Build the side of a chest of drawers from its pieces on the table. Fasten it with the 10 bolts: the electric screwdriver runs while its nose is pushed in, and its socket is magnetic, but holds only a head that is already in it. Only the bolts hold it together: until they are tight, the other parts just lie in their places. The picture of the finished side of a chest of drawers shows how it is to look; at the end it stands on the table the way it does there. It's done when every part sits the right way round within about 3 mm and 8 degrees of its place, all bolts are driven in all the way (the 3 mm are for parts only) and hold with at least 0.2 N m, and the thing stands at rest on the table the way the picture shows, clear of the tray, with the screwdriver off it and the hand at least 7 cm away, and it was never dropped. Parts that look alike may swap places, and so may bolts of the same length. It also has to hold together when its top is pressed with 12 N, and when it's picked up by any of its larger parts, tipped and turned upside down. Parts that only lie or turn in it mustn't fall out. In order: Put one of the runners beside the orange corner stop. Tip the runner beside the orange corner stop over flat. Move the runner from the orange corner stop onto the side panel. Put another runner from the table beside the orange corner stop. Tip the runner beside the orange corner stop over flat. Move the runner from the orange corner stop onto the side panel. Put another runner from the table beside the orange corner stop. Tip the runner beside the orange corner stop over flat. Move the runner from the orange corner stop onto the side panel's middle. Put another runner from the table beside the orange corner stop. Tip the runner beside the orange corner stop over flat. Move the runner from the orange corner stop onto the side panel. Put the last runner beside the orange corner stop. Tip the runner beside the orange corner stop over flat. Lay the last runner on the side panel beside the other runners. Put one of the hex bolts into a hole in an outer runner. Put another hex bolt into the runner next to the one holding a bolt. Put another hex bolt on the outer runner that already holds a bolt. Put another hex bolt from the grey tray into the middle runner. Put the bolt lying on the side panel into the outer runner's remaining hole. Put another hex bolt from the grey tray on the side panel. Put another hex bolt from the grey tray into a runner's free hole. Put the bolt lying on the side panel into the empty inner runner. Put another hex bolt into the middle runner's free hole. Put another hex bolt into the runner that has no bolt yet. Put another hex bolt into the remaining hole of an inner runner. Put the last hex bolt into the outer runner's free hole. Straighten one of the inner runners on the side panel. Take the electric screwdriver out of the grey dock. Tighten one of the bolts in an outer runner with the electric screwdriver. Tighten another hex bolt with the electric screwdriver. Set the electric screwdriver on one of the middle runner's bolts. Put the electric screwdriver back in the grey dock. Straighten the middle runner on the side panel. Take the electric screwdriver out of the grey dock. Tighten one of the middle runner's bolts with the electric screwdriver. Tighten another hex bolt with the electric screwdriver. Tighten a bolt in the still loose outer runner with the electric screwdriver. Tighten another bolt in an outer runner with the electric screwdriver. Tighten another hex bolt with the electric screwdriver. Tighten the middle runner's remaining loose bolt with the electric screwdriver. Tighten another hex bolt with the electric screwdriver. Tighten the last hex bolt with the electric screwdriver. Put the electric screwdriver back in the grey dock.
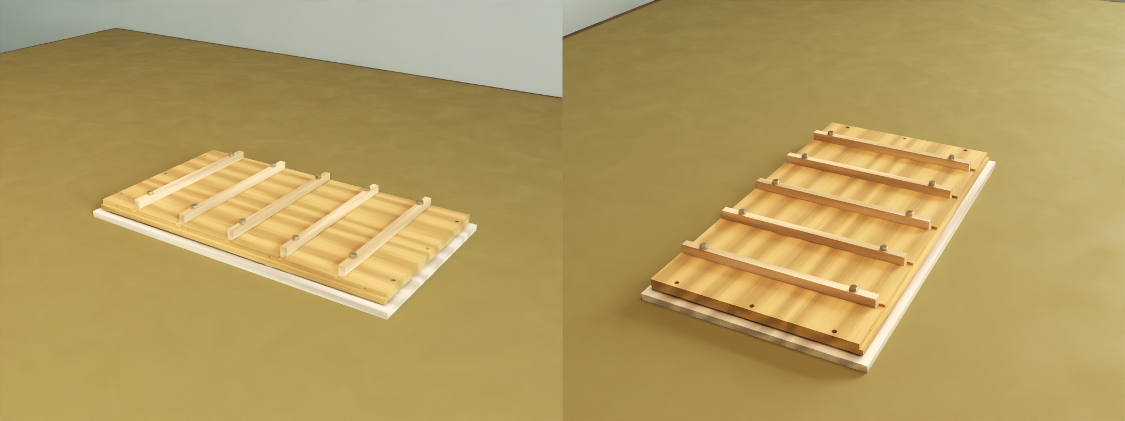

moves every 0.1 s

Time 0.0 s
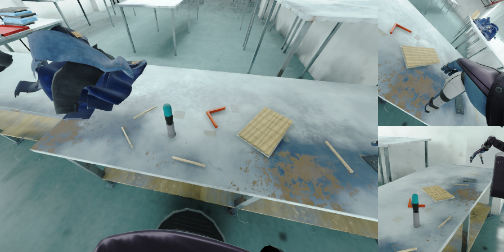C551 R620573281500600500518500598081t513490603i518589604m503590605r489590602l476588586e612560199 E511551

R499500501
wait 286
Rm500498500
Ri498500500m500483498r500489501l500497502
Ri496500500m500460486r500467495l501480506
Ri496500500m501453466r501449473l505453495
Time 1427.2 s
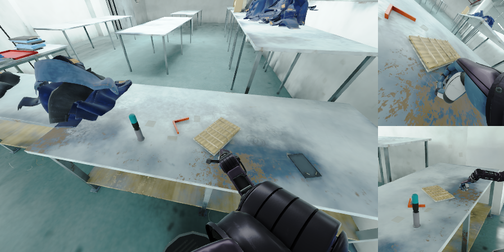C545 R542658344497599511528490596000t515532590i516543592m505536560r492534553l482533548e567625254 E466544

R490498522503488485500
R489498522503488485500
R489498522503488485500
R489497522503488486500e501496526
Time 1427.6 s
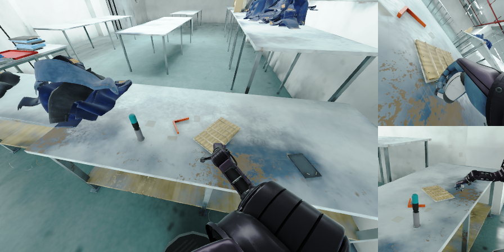C545 R539658352514598515510483598000t515532590i516543592m505536560r492534553l482533548e567624265 E466544

R489498522504487486500
R489499521504487485500m500500501
R489500521503488485500
R490501521503488485500r500500501
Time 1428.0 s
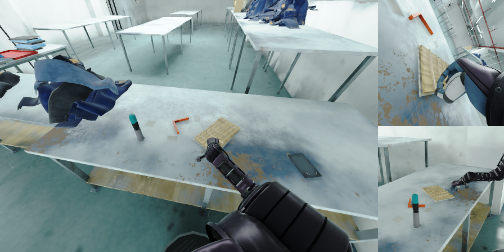C545 R534657363533591525485479597000t515532590i516543592m505536560r492534553l482533548e566622274 E466544

R489501522503488486500
R489500522503488486500
R489499522503487486500
R490500522503487485500
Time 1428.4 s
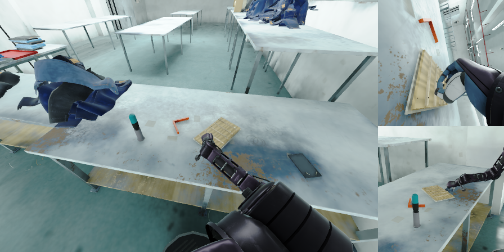C545 R531657371544583534466480592000t515532590i516543592m505536560r492534554l482533548e563621283 E466544

R490500521503488486500
R490501520503488486500
R489499520504487485500
R489499520503487486500
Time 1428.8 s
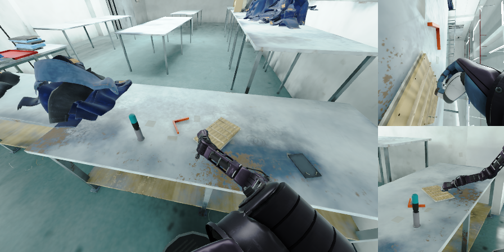C545 R527657381554570547447485583000t515532590i516543592m505536560r492534554l482533548e560619290 E466544

R490499520503488486500
R491499521503488485500
R491499521503487485500
R491499520503487486500
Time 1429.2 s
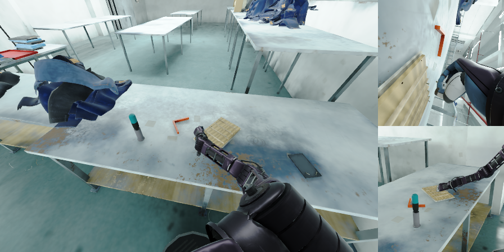C545 R523656391558554561429497570000t515532590i516543592m505536560r492534554l482533548e556616297 E466544

R492500518503489488500
R493502516503491490500
R495504511502493492500
R497505507501495494500
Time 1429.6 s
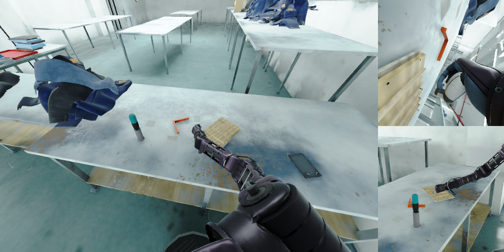C545 R521657397557544569422504562000t515532590i516543592m505536560r492534554l482533548e552614302 E466544

R499503503
R499501500500499499500
hold
hold
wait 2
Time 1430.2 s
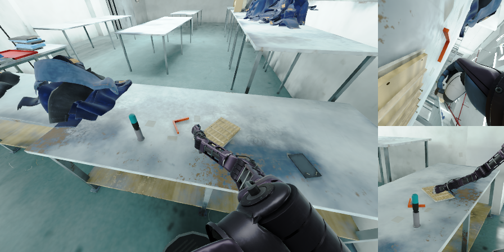C545 R520658398557543571420506560000t515532590i516543592m505536560r492534554l482533548e551614302 E466544

hold
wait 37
R500501499
R500506499501500499500
R500510498502500498500
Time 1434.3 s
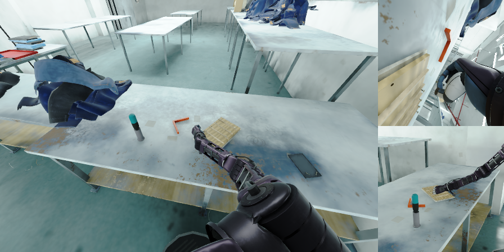C545 R520660398557542571420507560000t515532590i516543592m505536560r492534554l482533548e550614302 E466544

R499512497502500498500
R499513497502500498500
R499511497
R500508498501500499500
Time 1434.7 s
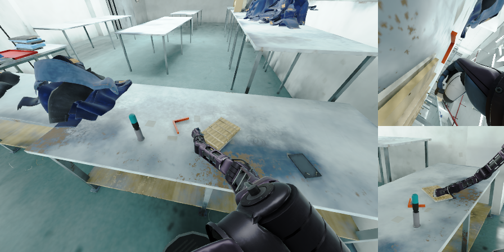C545 R520665398558539572420507560000t515532590i516543592m505536560r492534554l482533548e547617301 E466544

R500505499
hold
hold
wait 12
R499500499
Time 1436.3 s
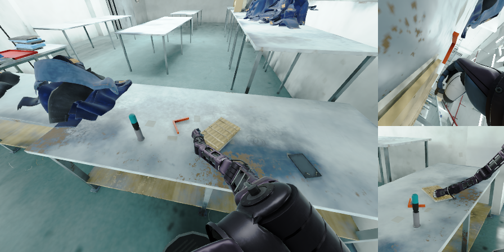C545 R520666398558538572420507560000t515532590i516543592m505536560r492534554l482533548e546617301 E466544

hold
R498500499
hold
hold
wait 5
